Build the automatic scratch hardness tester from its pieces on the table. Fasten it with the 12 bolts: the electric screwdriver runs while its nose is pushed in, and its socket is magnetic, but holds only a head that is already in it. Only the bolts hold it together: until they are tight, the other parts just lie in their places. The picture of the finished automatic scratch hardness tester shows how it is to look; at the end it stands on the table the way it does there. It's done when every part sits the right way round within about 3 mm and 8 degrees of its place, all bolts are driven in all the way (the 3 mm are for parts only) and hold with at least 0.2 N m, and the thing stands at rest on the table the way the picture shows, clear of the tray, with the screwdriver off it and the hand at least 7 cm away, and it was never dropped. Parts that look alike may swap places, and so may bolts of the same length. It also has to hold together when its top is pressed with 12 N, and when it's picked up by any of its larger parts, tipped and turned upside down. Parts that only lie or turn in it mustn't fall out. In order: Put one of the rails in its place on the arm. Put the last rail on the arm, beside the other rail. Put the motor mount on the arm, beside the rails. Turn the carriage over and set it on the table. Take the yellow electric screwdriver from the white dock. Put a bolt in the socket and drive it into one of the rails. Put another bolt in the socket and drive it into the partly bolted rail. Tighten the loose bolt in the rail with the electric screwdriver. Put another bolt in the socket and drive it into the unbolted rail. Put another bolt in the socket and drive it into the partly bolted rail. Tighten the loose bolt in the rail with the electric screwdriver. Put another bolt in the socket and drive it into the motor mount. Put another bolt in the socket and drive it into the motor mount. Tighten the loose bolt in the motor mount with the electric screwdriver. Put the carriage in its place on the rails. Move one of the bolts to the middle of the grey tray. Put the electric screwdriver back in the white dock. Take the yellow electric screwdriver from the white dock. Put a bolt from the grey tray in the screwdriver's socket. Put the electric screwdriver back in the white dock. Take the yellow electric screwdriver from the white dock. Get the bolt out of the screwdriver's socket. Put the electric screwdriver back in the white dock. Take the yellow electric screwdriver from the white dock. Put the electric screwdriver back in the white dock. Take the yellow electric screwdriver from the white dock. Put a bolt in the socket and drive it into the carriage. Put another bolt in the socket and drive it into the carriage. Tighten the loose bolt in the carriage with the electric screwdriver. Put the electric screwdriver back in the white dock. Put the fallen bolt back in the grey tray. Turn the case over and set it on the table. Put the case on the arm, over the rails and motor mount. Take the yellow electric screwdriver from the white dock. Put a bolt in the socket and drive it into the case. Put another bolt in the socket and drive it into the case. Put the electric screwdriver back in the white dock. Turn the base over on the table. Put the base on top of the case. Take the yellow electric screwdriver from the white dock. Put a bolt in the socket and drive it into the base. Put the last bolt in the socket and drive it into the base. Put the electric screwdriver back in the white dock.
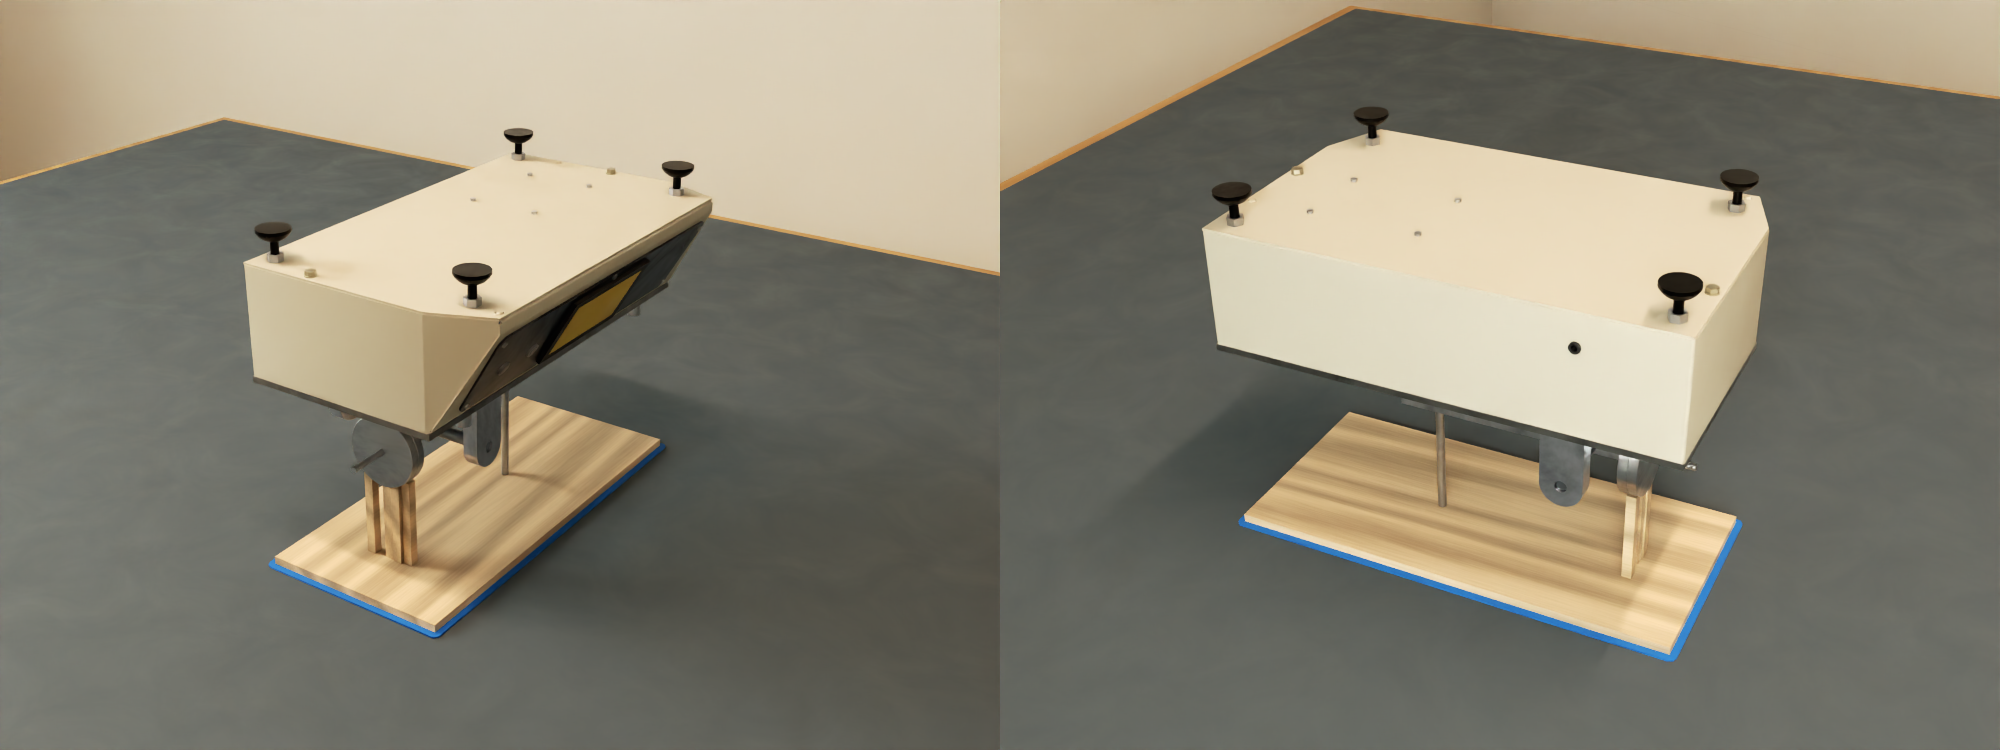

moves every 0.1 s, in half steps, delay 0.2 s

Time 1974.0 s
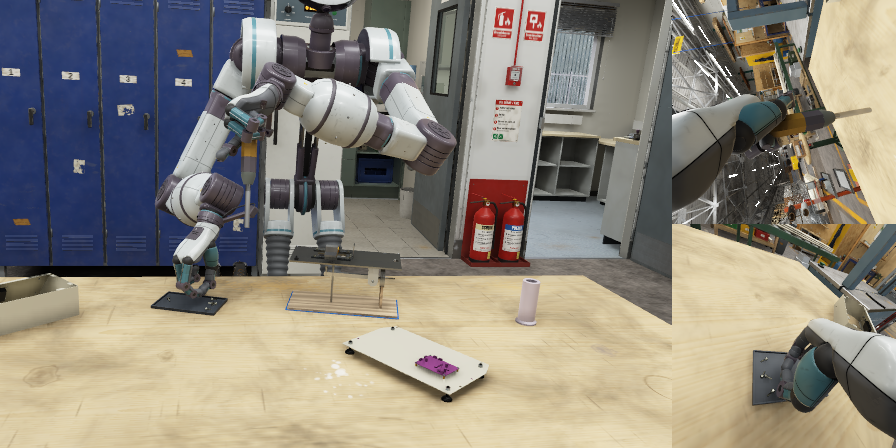C514 R426623574511599492437501422000t524550632i528566634m509555582e382593701 L465528539550540423582506557000t585383598i531457580m507445566e559536639

R493502503502564502500
R492500500502564502500
R491500502501564504500e579506460
R492502500501562504500
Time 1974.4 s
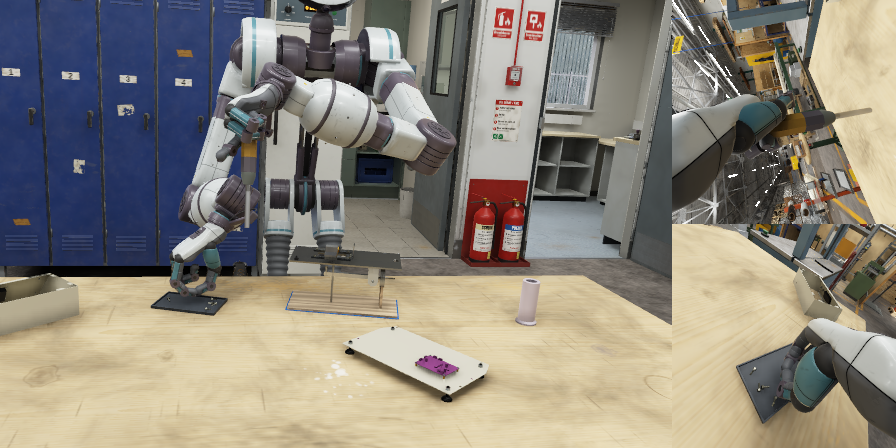C514 R423623575507599489409501459000t524550632i528566634m509555582e400598697 L465528539550540423582506557000t585383598i531457580m507445566e559536639

R494506501502556502500
R496510501502542502500
R498512502502528502500
R498516502502516502500
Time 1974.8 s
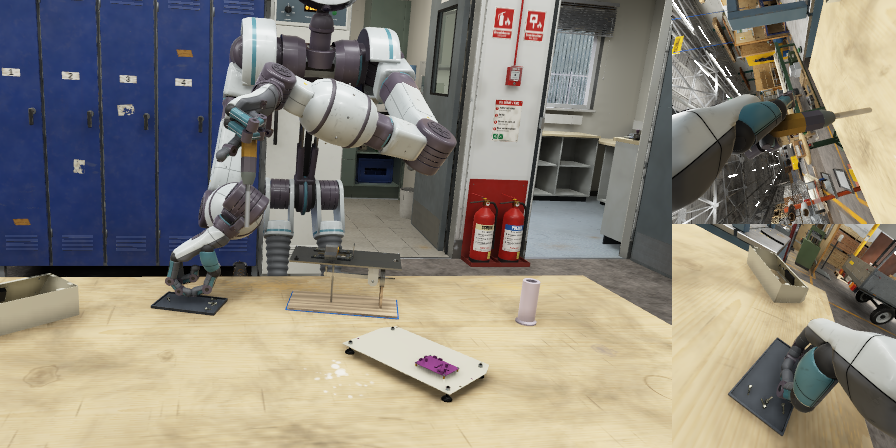C514 R421624575501599488400501500000t524550632i528566634m509555582e416599690 L465528539550540423582506557000t585383598i531457580m507445566e559536639

R498516500
R498512498e494500499
R500508500
R500502500
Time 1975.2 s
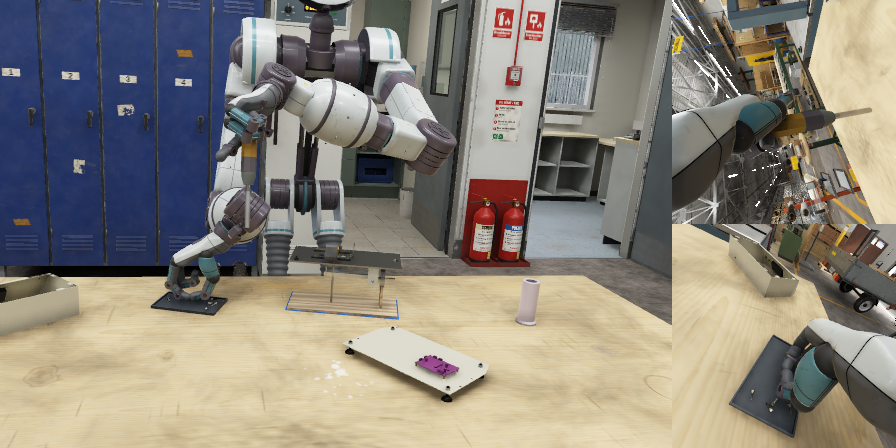C514 R421627575499599489400500510000t524550632i528566634m509555582e421599687 L465528539550540423582506557000t585383598i531457580m507445566e559536639

Rt500501500i500499500
hold
Rt500499500i500501500
hold
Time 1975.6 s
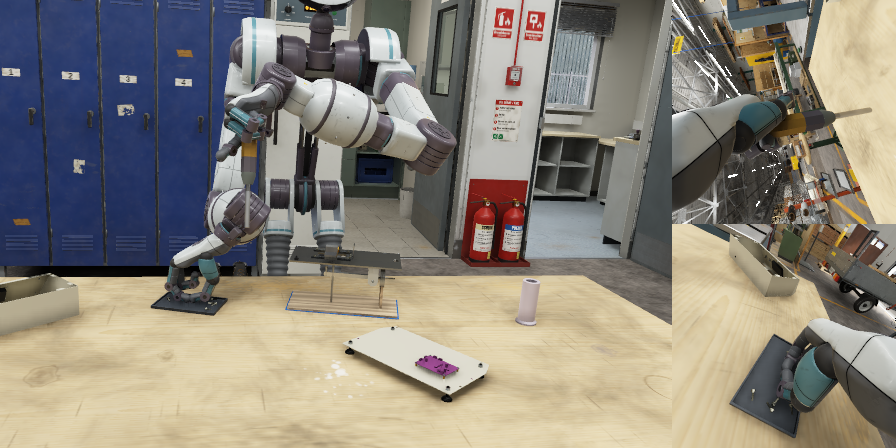C514 R421628575499599489400500510000t524550632i528566634m509555582e420599687 L465528539550540423582506557000t585383598i531457580m507445566e559536639

Rt500498500i500502500
Rt500498500
Rt500495500i499504500
Rt500494500i499506500
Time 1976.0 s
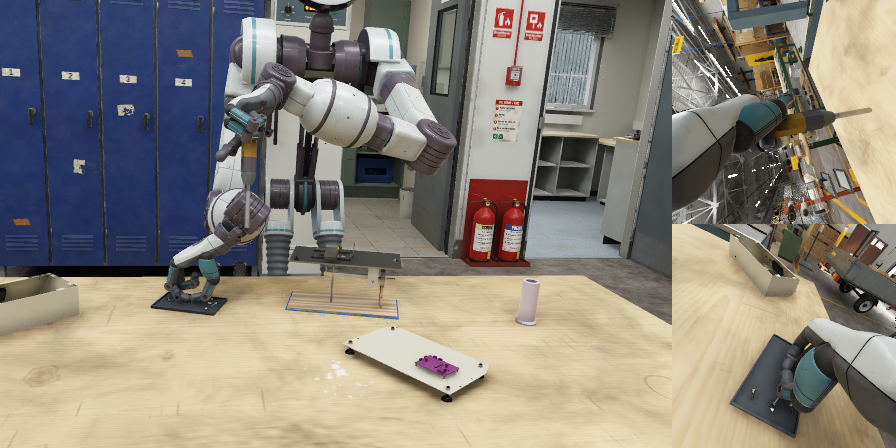C514 R421628575499599489400500510000t524549632i528567634m509555582e420599687 L465528539550540423582506557000t585383598i531457580m507445566e559536639

Rt500496500i499506500
Ri500503500
hold
R500494500
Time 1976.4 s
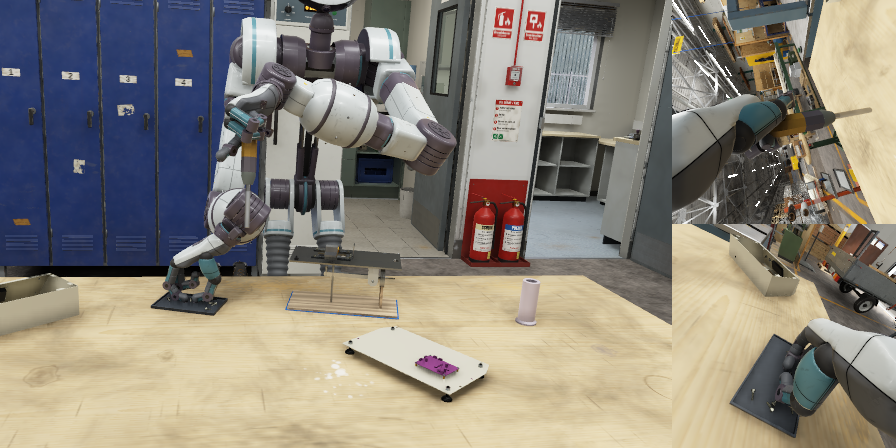C514 R421628575499599489400500510000t524544632i527573634m509555582e420599687 L465528539550540423582506557000t585383598i531457580m507445566e559536639

R500488500498496500500t500501501i500500501m499499511
R498482498498486500500t500500501i499501501
R498482498500472500500t501503500i500499500m500500507
R497484495500458500500t500505499i500497499m500500497
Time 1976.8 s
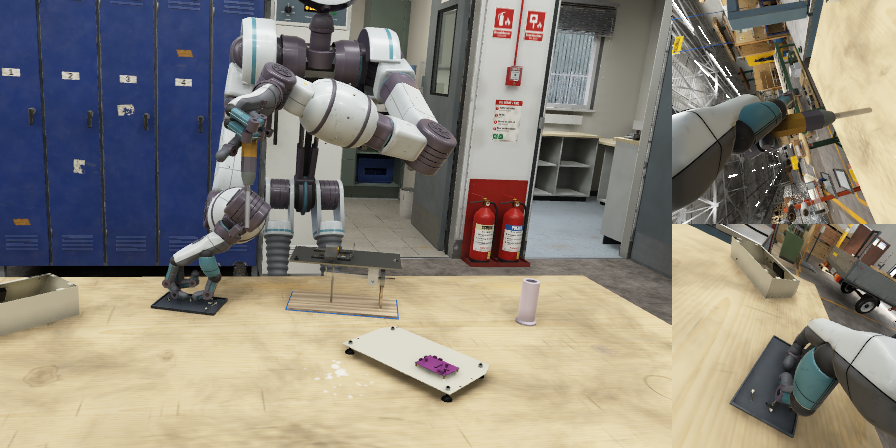C514 R421626575499599488400500507000t524544632i527573635m509554588e420599687 L465528539550540423582506557000t585383598i531457580m507445566e559536639

R493490495500446500500e425496530
R493492495500438498500t500503499i500497499m500500496
R493492493500434498500t500502499i500498499m500500496
R493492493498434498500i500498500m500500496e406484533
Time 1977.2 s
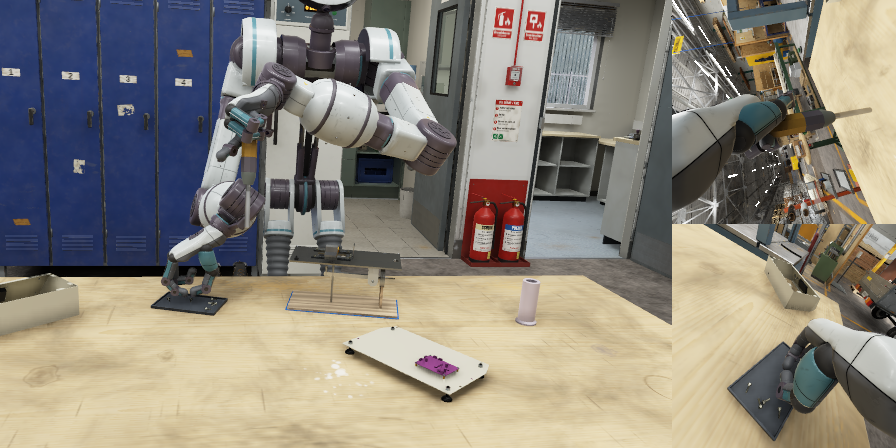C514 R420623574502599489403499475000t524548632i527571634m508554588e409599691 L465528539550540423582506557000t585383598i531457580m507445566e559536639

R493492493498436498500t500497502i500501502m500500506
R493492493498436498500
R495492493498434498500m500501507e402462520
R495490493498434498500
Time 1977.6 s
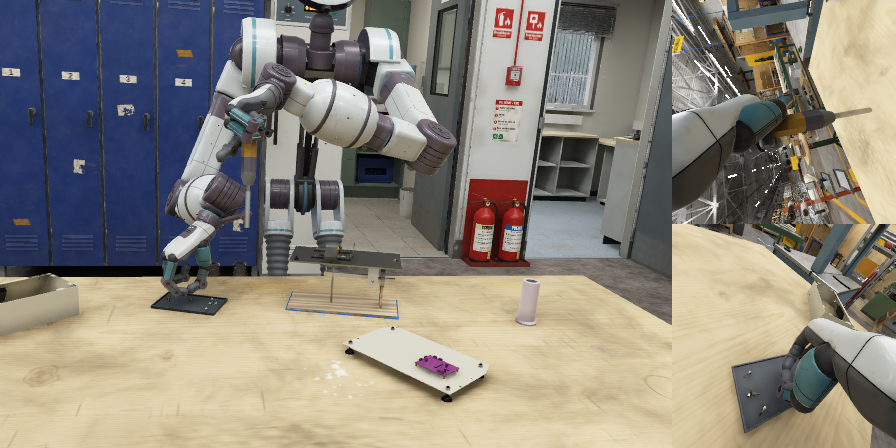C514 R419622572507599492426500433000t524548632i527570635m509553588e390596697 L465528539550540423582506557000t585383598i531457580m507445566e559536639

R493492493499434496500
R494492491501434496500
R494492491501434496500
R494492491499436496500
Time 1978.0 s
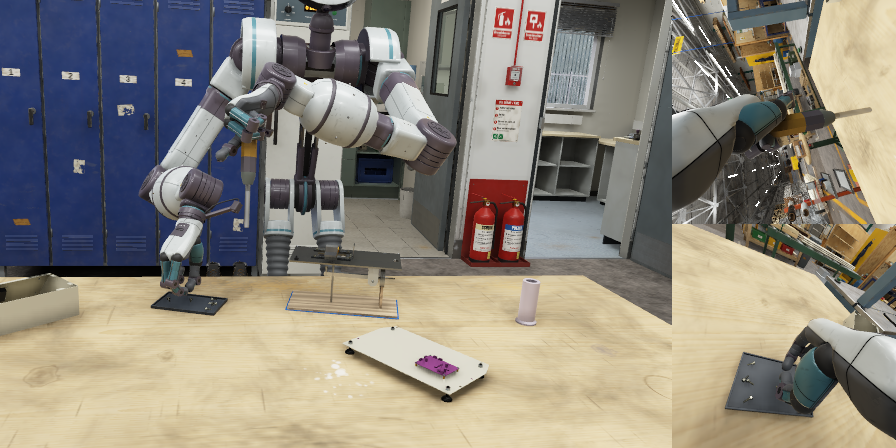C514 R418620571510599496465500406000t524546633i527571636m508554593e371587699 L465528539550540423582506557000t585383598i531457580m507445566e559536639

R494492491499436496500
R494490491501434496500
R494490491501434496500
R494492491501436496500
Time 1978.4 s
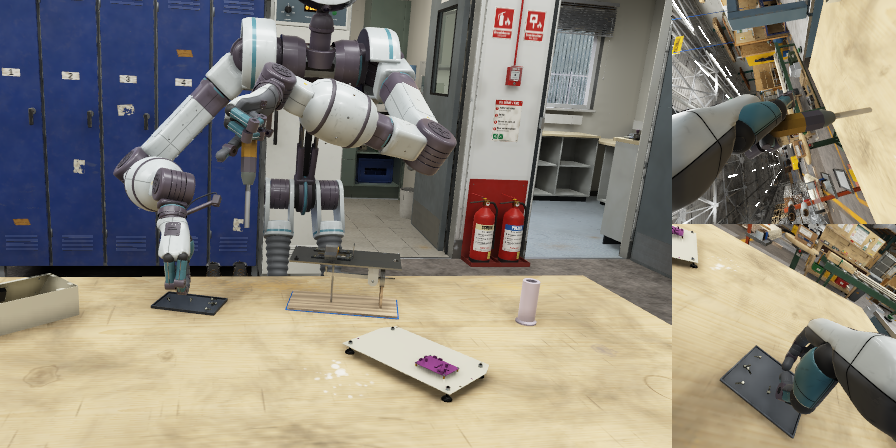C514 R418619569510599501512500401000t524546633i527571636m508554593e354574696 L465528539550540423582506557000t585383598i531457580m507445566e559536639

R494492489501436496500
R494492489501438496500
R496492491501446496500
R497494493500460498500
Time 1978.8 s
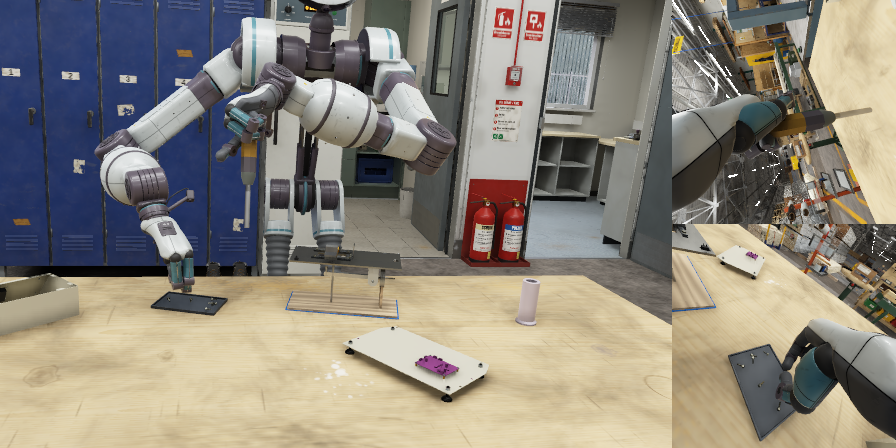C514 R417617568509599506556500417000t524546633i527571636m508554593e344560687 L465528539550540423582506557000t585383598i531457580m507445566e559536639

R499494496500474498500
R500496498500486498500
hold
hold
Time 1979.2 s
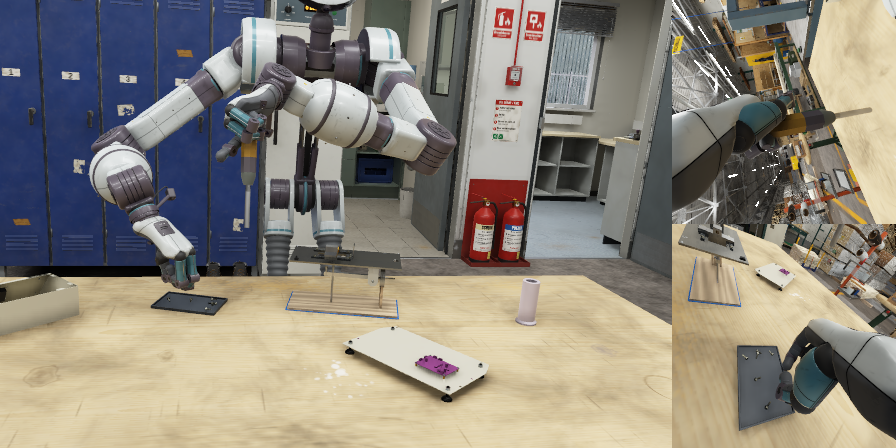C514 R416616567508599508576500435000t524546633i527571636m508554593e345557680 L465528539550540423582506557000t585383598i531457580m507445566e559536639

hold
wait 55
R501504504500498500500t500497500i499503500
R506514513500496500500
R513526525502492500500t500497500
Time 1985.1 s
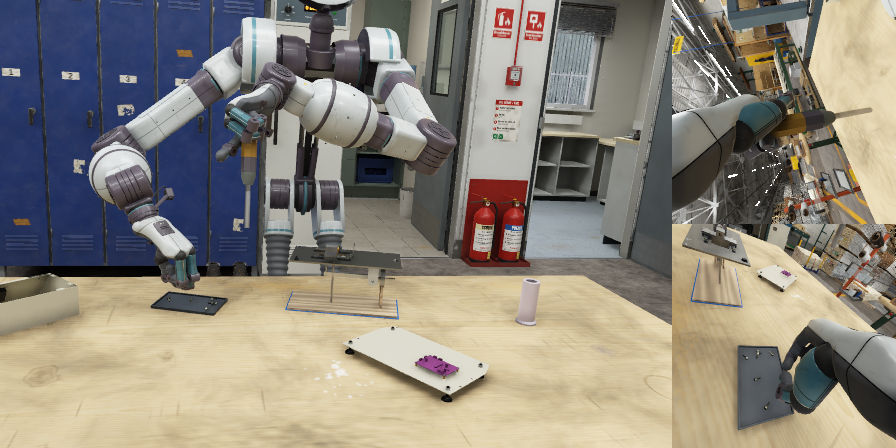C514 R416616567508599509576499435000t524546633i527571636m508554593e345557679 L465528539550540423582506557000t585383598i531457580m507445566e559536639

R520538534502488500500
R518542532500488500500
R512540523500492500500
R506528511500496500500
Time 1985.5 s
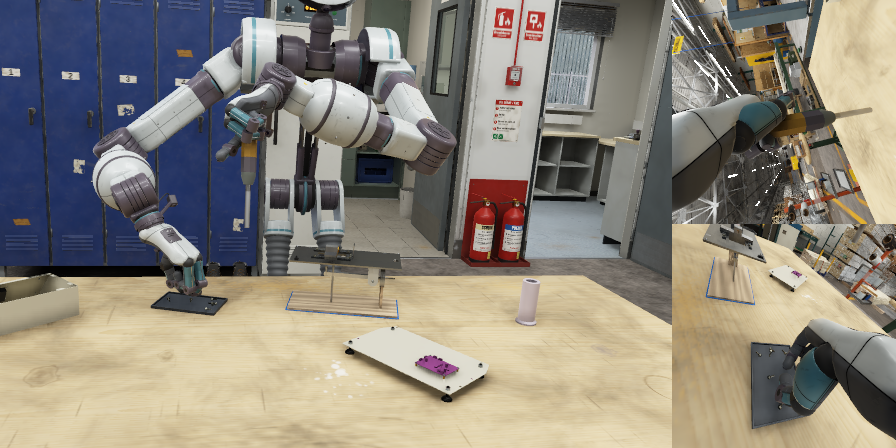C514 R419622572507599510580500441001t524543633i527573636m509555593e345559681 L465528539550540423582506557000t585383598i531457580m507445566e559536639

R503516505
R502506500
R500504500
Ri500501500
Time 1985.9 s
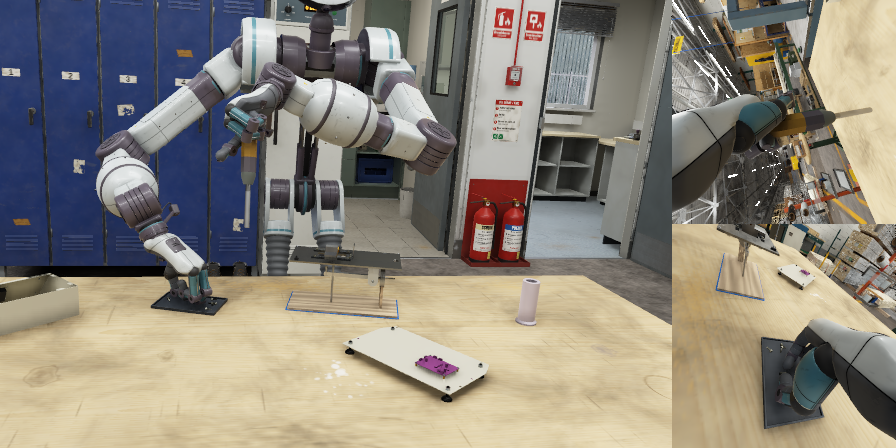C514 R420627574507599510582500443000t524543633i527573635m509555593e347561682 L465528539550540423582506557000t585383598i531457580m507445566e559536639

hold
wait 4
Rt499499501
hold
hold
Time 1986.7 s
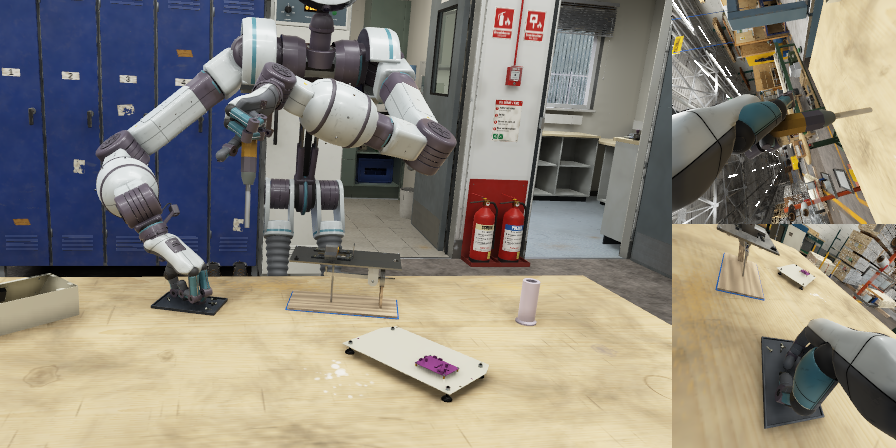C514 R420627574507599510582500443001t524543633i527574635m509555593e347561682 L465528539550540423582506557000t585383598i531457580m507445566e559536639

Ri499501501
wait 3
Rt500499501
Rt500501501i500499501
Rt500504500i501495500
hold
Rt500504500i501495500
